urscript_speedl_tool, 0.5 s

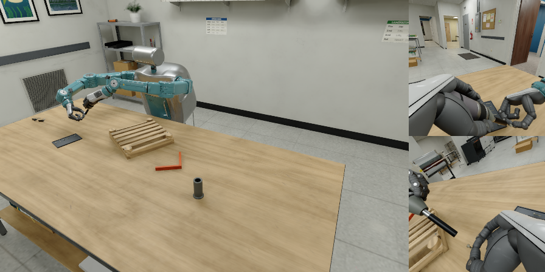R -769 652 1426, 89 47 1, -16 31 -94, 0, tips 18 39 106, 20 51 108, 7 45 63. L -683 544 1371, -53 74 41, 66 6 75, 25, tips 20 -27 123, 24 -67 124, 6 -67 124. Base. Camera 761, -1 49 87, 100 2 0

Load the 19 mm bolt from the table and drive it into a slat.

speedl(in_tool([0.000, 0.000, 0.000, 0.00, 0.00, 0.00]), a=5) # right
rq_move(255) # right
set_thumb([0.000, 0.000, 0.000]) # right
set_index([0.000, 0.000, 0.000]) # right
set_middle([0.000, 0.000, 0.000]) # right
speedl(in_tool([0.001, 0.003, 0.015, 0.00, 0.00, 0.00]), a=5) # left
rq_move(228) # left
set_thumb([0.002, 0.000, 0.000]) # left
set_index([0.000, 0.000, 0.000]) # left
set_middle([0.000, 0.000, 0.000]) # left
set_base([0.000, 0.000, 0.000])
